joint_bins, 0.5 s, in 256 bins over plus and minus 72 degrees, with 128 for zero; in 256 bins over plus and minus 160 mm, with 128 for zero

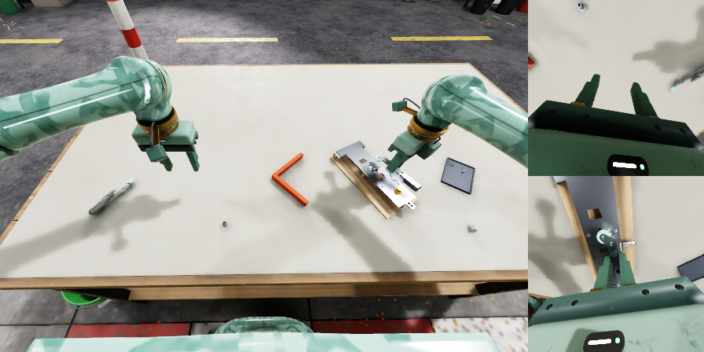R joints 69 56 -61 93 109 -112 37, 520 -359 78, 0 0 -100, 53 -85 0, 13. L joints 88 44 -82 106 118 -112 -83, 490 195 125, -1 0 -100, 2 100 0, 56. Torso joints 260. Base. Camera 172 -1 525, 58 -1 -81, -1 -100 0

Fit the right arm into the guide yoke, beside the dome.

125 128 129 127 125 132 126 0 128 128 128 128 128 128 128 129 128 128 128 128
